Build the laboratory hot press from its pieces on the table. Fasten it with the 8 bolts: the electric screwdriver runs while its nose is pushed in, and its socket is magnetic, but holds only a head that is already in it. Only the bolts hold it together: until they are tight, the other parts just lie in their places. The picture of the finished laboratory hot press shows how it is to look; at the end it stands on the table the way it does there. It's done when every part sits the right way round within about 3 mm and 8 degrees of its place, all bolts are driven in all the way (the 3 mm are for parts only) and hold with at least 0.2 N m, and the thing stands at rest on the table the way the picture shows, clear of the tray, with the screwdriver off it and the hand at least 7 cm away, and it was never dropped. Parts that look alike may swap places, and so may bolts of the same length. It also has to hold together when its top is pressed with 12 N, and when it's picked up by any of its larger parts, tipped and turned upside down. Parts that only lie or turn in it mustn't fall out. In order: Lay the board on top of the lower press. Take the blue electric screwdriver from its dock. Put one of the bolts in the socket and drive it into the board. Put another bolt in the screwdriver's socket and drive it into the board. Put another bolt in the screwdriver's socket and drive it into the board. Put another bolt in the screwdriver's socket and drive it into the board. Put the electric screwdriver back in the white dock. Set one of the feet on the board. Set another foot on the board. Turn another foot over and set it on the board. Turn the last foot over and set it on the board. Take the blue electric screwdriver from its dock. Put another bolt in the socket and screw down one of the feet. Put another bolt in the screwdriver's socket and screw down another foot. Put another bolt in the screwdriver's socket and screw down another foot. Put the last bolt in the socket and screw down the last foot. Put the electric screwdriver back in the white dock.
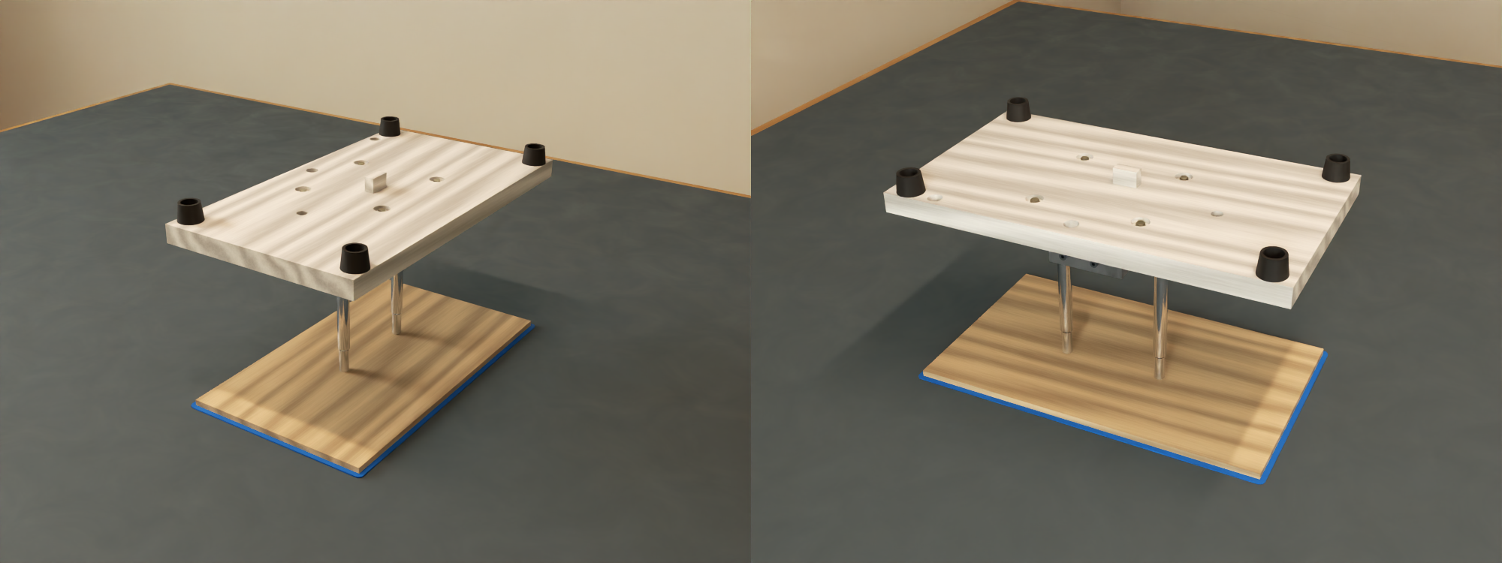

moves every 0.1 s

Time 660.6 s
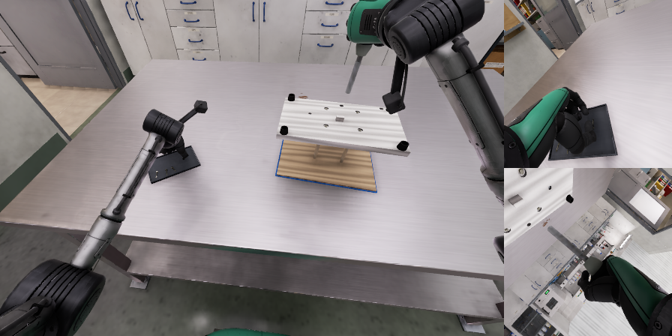C549 R562534372567510574426520564000t535563603i520537568m505536568r490532565l479530563e591570270 L442617370512598514565503424004t517467606i518439607m507456574r490460566l479461559e423594268 E507539

Rr499509487 L499497500500519499500
L499497501500519499500e482495496
Ri500509488 L499497501500519500500
L499497501500518500500
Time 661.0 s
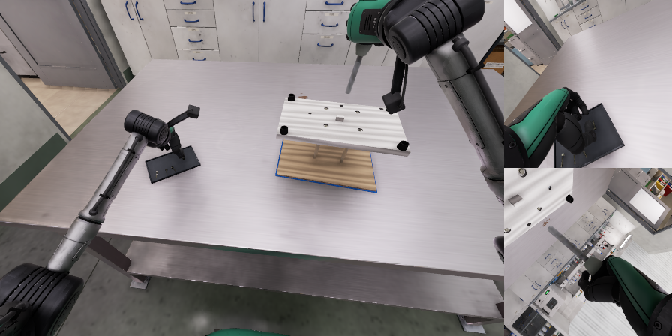C549 R562534372567510574426520564000t535563603i520537568m505536568r491532565l479530563e591570270 L442616370515598510542503409004t517467606i518439607m507456574r490460566l479461559e416592266 E507539

L499497501500518500500
L498497501500519499500
Rr500508487 L498497501500519499500
L499497502501519500500
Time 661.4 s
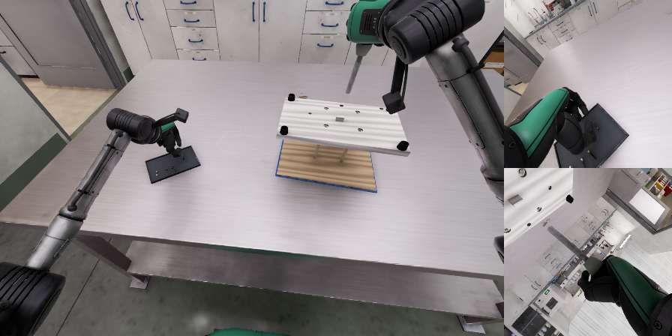C549 R562534372567510574426520564000t535563603i520537568m505536568r491532565l479530563e591570270 L442615371517598505515502401004t517467606i518439607m507456574r490460566l479461559e410589266 E507539

L500497502501519500500
L499498501500518499500
L499498501500518499500
L499498501500519500500
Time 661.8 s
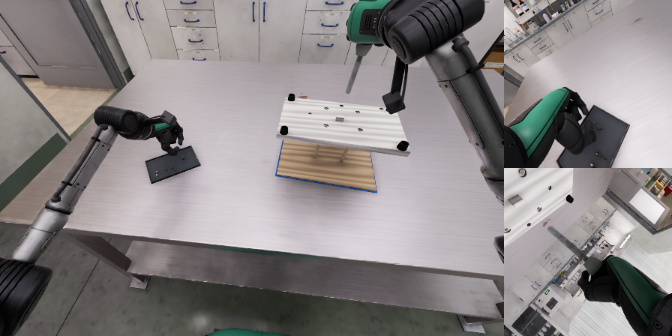C549 R562534372567510574426520564000t535563603i520537568m505536568r491532565l479530563e591570270 L442614372518598501487503401004t517467606i518439607m507456574r490460566l479461559e407586267 E507539

L499498501500519500500
L499498501500519500500
L500499501500519500500
Rr499508487 L500499501500519499500
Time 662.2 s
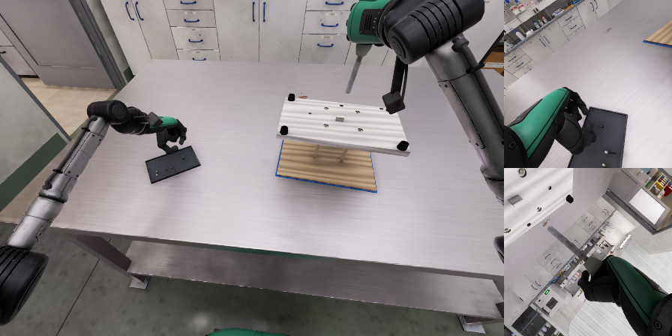C549 R562534372567510574426520564000t535563603i520537568m505536568r491532565l479530563e591570270 L442614372517598495460502408004t517467606i518439607m507456574r490460566l479461559e405582271 E507539

L500499501500519499500
L500499501500519500500
L500499500500518500500
L500499500500518500500
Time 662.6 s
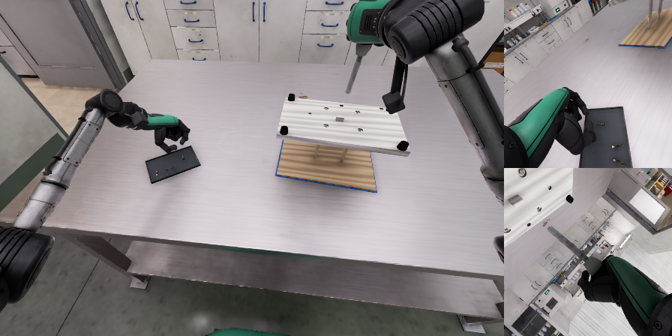C549 R562534372567510574426520564000t535563603i520537568m505536568r491532565l479530563e591570270 L442614372516598490437503423004t517467606i518439607m507456574r490460566l479461559e407579277 E507539

L500500500500519500500
L500500501500519500500
L500500500500516500500
L501500500500514500500
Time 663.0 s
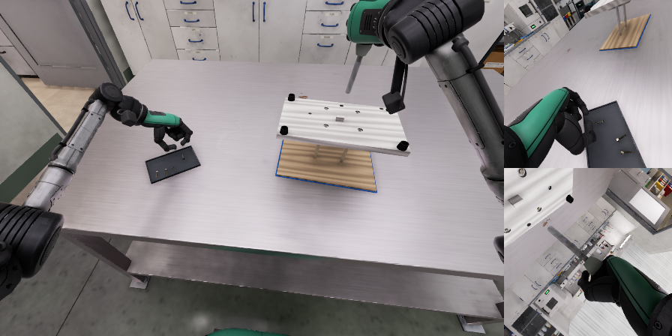C549 R562534372567510574426520564000t535563603i520537568m505536568r491532565l479530563e591570270 L442614372513598487419503441004t517467606i518439607m507456574r490460566l479461559e411574283 E507539

L500502500500510500500
L500504500500506500500
L500504499
hold
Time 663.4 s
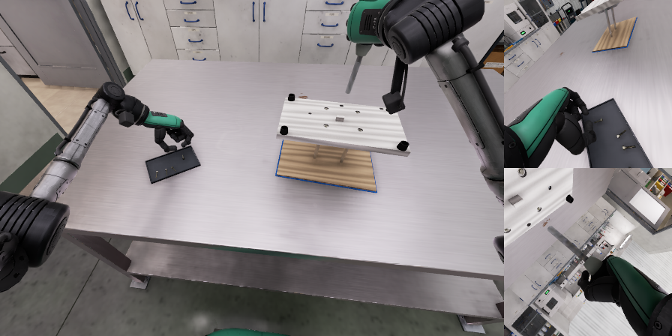C549 R562534372567510574426520564000t535563603i520537568m505536568r491532565l479530563e591570270 L442615372512598486415503448004t517467606i518439607m507456574r490460566l479461559e413572286 E507539

Rr498508486 L499500500
hold
hold
hold
Rl498511485
Rr499509487
Rm499508490
hold
hold
Rl499511485
Rr500509487
hold
hold
hold
hold
Rm500508490
Ri501508487
hold
hold
hold
Rr499508487
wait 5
Rr498509487
hold
hold
